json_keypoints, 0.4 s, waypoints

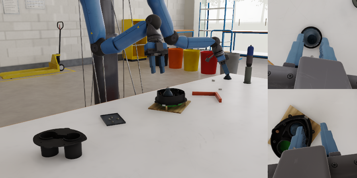R 484 -120 182, 35 -19 -92, -35 -93 6, 32. L 347 688 51, 34 25 -91, 59 -81 0, 34. Base. Camera 1272 -910 389, -75 62 -25, 64 77 -1
{"right": {"points": [442.2, -96.5, 292.5, 492.9, -95.3, 180.6, 474.4, -144.2, 183.9]}, "left": {"points": [306.0, 658.0, 159.4, 362.7, 666.4, 50.6, 330.9, 710.1, 50.8]}, "base": [0.0, 0.0, 0.000]}

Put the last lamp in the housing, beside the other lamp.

{"right": {"points": [442.6, -97.0, 292.5, 493.2, -95.8, 180.6, 474.5, -144.6, 183.9]}, "left": {"points": [308.5, 659.7, 152.1, 355.3, 682.0, 43.4, 343.5, 698.2, 43.5]}, "base": [0.5, 0.4, -0.001]}
